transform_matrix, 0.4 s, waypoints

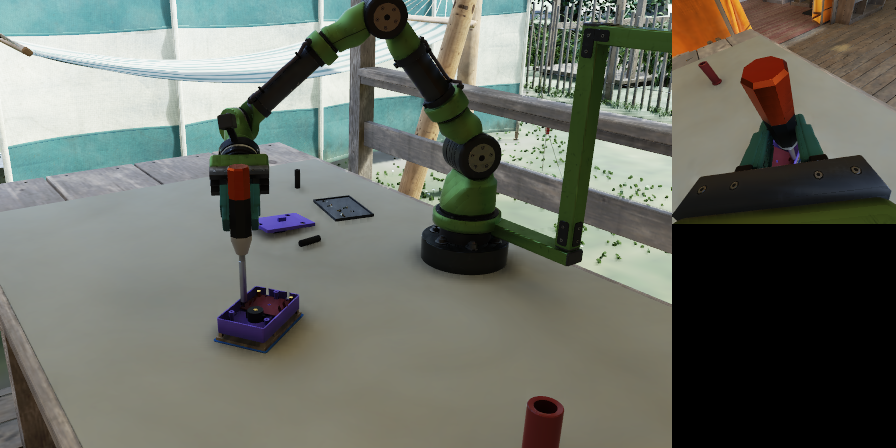R 480 -10 174, 40 78 -49, 89 -45 0, 33. Camera 923 906 548, -53 -77 -35, -83 56 1
matrix: 0.221 0.891 0.397 0.480 0.438 -0.454 0.776 -0.010 0.872 0.002 -0.490 0.174; gripper: 0.033

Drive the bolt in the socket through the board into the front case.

matrix: 0.226 0.891 0.394 0.480 0.439 -0.454 0.776 -0.013 0.870 -0.002 -0.493 0.173; gripper: 0.023
